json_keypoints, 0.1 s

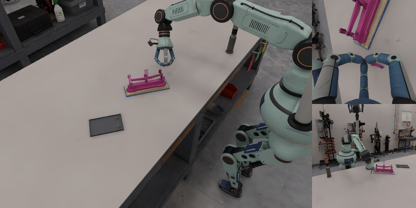R 558 117 66, -41 49 -77, 50 -59 -64, 8, tips 0 -12 131, 11 6 131, -11 6 132. Base. Camera -11 951 836, 42 -55 -73, -80 -60 -1
{"arm": {"points": [606.8, 58.0, 158.2, 551.0, 125.4, 74.9, 564.9, 109.1, 57.0], "thumb": [0.0, -11.5, 130.8], "index": [10.6, 5.6, 131.1], "middle": [-10.8, 6.1, 131.8]}, "base": [0.0, 0.0, 0.000]}

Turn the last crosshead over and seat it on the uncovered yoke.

{"arm": {"points": [603.2, 41.5, 155.6, 556.4, 120.4, 77.5, 563.9, 108.3, 63.4], "thumb": [0.0, -11.7, 130.5], "index": [7.0, 4.8, 129.3], "middle": [-8.0, 4.8, 129.6]}, "base": [0.0, 0.2, 0.000]}
